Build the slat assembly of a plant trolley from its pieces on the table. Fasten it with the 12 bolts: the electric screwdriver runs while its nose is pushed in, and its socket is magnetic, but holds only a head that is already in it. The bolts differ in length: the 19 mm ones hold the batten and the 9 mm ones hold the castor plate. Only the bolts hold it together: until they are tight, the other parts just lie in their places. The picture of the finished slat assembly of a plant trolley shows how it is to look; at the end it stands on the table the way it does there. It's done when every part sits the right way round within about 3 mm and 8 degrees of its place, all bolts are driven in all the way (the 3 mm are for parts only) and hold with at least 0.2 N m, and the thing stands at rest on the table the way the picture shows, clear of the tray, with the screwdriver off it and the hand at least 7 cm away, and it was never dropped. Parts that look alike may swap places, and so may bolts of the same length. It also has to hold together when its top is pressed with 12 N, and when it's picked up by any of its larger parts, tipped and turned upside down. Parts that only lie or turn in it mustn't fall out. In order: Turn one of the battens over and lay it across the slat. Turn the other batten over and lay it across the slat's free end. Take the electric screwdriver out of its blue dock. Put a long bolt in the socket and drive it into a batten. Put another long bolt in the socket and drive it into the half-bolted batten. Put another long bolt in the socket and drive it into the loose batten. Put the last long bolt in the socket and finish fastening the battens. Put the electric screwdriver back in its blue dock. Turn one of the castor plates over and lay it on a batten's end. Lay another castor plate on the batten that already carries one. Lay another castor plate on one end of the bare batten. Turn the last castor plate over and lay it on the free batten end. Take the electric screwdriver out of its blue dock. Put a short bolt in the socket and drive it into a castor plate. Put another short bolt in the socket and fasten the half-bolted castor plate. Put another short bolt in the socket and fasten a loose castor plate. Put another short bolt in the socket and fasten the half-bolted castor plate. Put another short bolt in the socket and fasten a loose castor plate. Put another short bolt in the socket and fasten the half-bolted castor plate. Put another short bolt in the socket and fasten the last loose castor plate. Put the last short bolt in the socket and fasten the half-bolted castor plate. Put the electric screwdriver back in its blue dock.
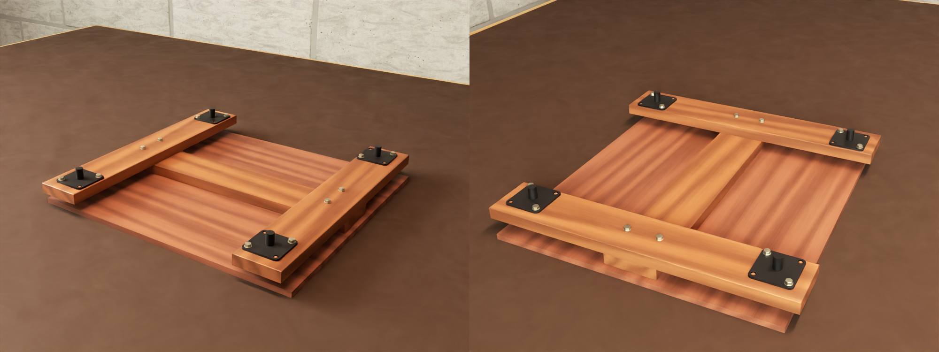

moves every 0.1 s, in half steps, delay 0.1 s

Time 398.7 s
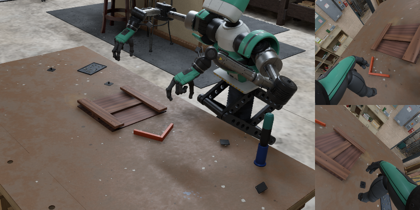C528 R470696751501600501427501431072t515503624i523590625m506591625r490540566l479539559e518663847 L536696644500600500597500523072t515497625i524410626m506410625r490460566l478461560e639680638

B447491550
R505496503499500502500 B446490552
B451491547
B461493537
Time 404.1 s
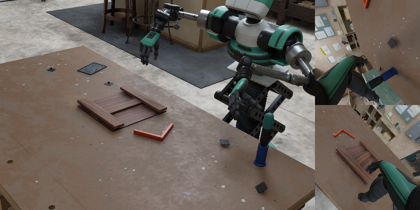C528 R502695742500600500443500418072t515503624i523590625m506591625r490540566l479539559e528663845 L600697619547549426588484545096t515512623i521394624m504394625r487393622l473398603e681682664

L517512452457504470500e506502501
L519510453468504479500
L524510449483502490500
L529510448
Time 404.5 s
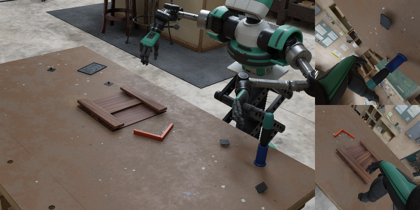C528 R502696742500600500443500418072t515503624i523590625m506591625r490540566l479539559e528663845 L604699607552511415585480549096t515512623i521394624m504394625r487393622l473397603e683682664

L531508449498500499500
L531508453
L526508460
L518504474
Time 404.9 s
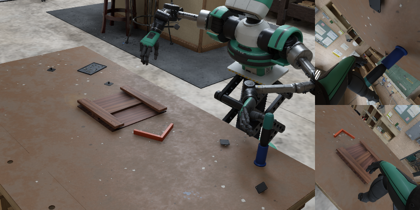C528 R502695742500600500443500418072t515503624i523590625m506591625r490540566l479539559e528663845 L610701596552508415584479550096t515512623i521394624m504394625r487393622l473397603e687682665

hold
hold
L500498500
hold
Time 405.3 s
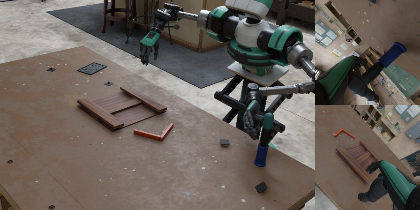C528 R502695742500600500443500418072t515503624i523590625m506591625r490540566l479539559e528663845 L613701592552508415584479550096t515512623i521394624m504394625r487393622l472397603e688681665

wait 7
L506498490
L517496475497500501500
L525494462
L527494458497500501500
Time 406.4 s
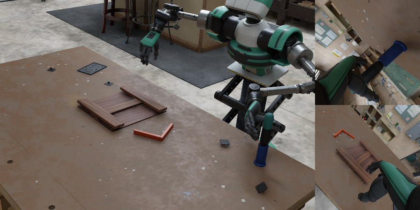C528 R502695742500600500443500418072t515503624i523590625m506591625r490540566l479539559e528663845 L613701591552508415584479550096t515512623i521394624m504394625r487393622l472397603e689681665

L522494464
L515496474
L511498481
L510500483
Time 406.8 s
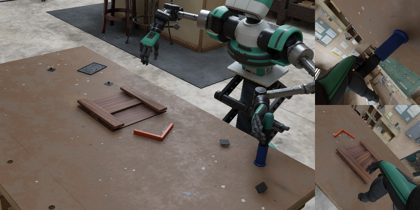C528 R502695742500600500443500418072t515503624i523590625m506591625r490540566l479539559e528663845 L619700583552506415584481550096t515512623i521394624m504394625r487393622l472397603e691680666

L509502489
L505500496
hold
hold
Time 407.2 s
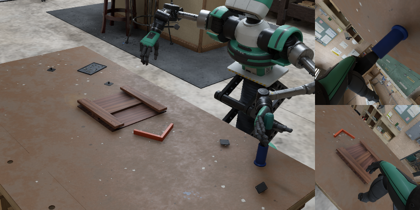C528 R502695742500600500443500418072t515503624i523590625m506591625r490540566l479539559e528663845 L620700580552506415584481550096t515512623i521394624m504394625r487393622l472397603e692680666

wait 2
L500500500t502495502i500509503m500503500
Lt509476504i500541499m501523498r500515502l500502501
Lt514448498i499564474m501559474r501550491l502528507
Lt516435482i499552443m501558452r502567461l505560491
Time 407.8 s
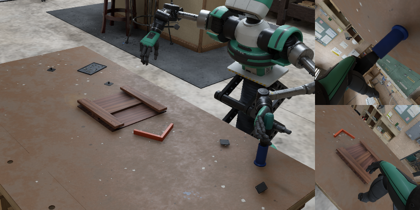C528 R502695742500600500443500418072t515503624i523590625m506591625r490540566l479539559e528663845 L620700580552506415584481550084t518505625i522410627m504401625r487397622l473398603e691680666

Lt509448476i499520444m499536445r502548439l506562460
Lt504475484i500500470m500509466r502518450l508531447
Lt502490491i500496486m501501487r501500476l501506464
Lt501493494i500495487m501500489r500498484l499498484
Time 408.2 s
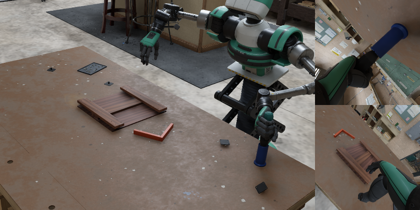C528 R502695741500600500443500417072t515503624i523590625m506591625r490540566l479539559e528663845 L621700579553506415584481551000t534443608i520463577m505461577r490465574l479465572e692680666

Lt500493494i500494486m501499487r500497483l499498483
Lt500499498i500493485m501499486r500496482l499497481
L496498507t499495497i500492485m500498485r500495480l499496480
L496486507i500491484m500497484r500494480l499494479
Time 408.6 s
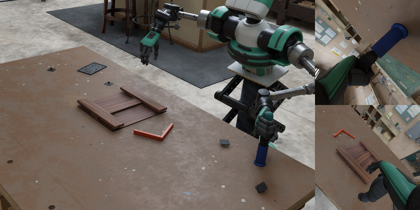C528 R502695741500600500443500418072t515503624i523590625m506591625r490540566l479539559e528663845 L621700579553506415584480551000t535440604i520464575m505462576r490466574l479466572e692680666

L496472507m500497483r500492479l498492477
L496458507t500497499m500496482r499491478l499493478
L499448506i500491484m500495482l499493478
L502436501m500495481r499491480l499493477
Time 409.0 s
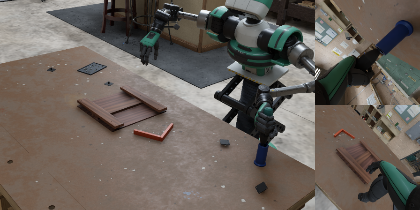C528 R502695742500600500443500418072t515503624i523590625m506591625r490540566l479539559e528663845 L620695580552506415584480550000t535439604i520465574m505463575r491467572l479467571e692679666

L503424499t499497498i500491483r499491477e501476498
L501414498m501495481r499491479
L503414499i499490483m501495480r500491477l499492476
L502434501t499495497l499492477
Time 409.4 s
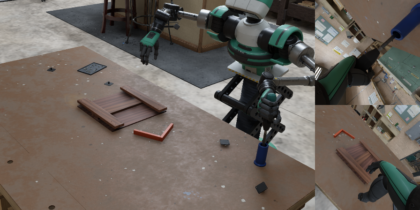C528 R502695741500600500443500418072t515503624i523590625m506591625r490540566l479539559e528662845 L620679580552506415584481550000t536440605i520466573m506464574r491468572l479469570e692675666

L500452500m500494479r500490476l499492476
L499474502502500501500r499490477
Lm500494479r499490476l499492475
hold
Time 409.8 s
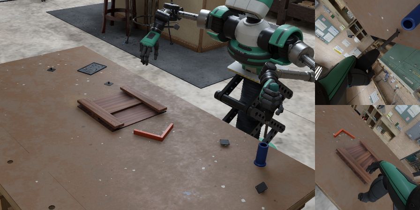C528 R502695741500600500443500418072t515503624i523590625m506591625r490540566l479539559e528663845 L620671580552506415584480550000t536440604i520467572m506465574r491469571l480470569e691673665

Lm500494479l498491475
Li499489485m500494478r499489476
L500498500r499489475
Lt498497499
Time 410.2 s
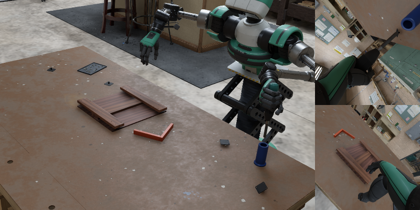C528 R502695741500600500443500418072t515503624i523590625m506591625r490540566l479539559e528663845 L620671580552506415584481550000t536439604i519466573m506466573r491471570l480472569e691673665

Lt498496499
Lm499492479
Lt498495498
Lt497494497
Lt497493496
hold
Lt498492495
Lt498492495
Lt498491494i501491483m499492479
hold
Lt498491494l498489476
Lt498491494r498488476
Lt497490494
hold
Lt497490494i501491483
Lm498492479
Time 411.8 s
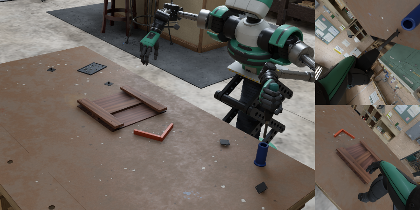C528 R502695741500600500443500418072t515503624i523590625m506591625r490540566l479539559e528663845 L620671580552506415584481550000t535436602i519465573m505467572r491471570l480472569e691673665

Lt497489493
hold
hold
Lt497489492
Li502491482
Lm499492480
Lt498488492l498490476
hold
hold
hold
Lt496488492
Li501492482l497490476
hold
hold
hold
Lt497488492
hold
Li502492481
Lr497488476
hold
Lt498487492
hold
hold
Li501492481
Lt497487491r498487476l498489476
hold
Lt497487490
hold
Lt497488490
hold
Ll497490476
Li501492480
hold
Lt498489493
hold
Lt498490494
Lm498492481
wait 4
Lt497490494
hold
hold
hold
L493498515502504501500
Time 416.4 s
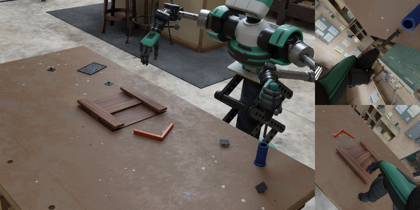C528 R502695741500600500443500418072t515503624i523590625m506591625r490540566l479539559e528663845 L620671580552506415584481550000t537435602i519466573m505467572r491471570l480472568e691673665

L483498532503508502500
L470500554504512500500r498487476
L460500571503516499500
L452502581503520499500m499492481
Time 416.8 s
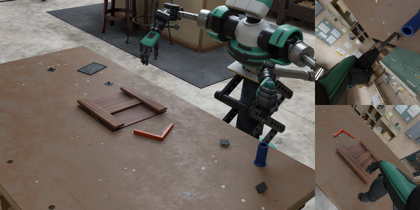C528 R502695741500600500443500418072t515503624i523590625m506591625r490540566l479539559e528663845 L617672586548507412587480546000t537435602i519466573m505467572r491471570l480472568e692673666

L446500582504520500500
L444500581504520500500
L446500582504522500500e489498496
L449500581504522500500
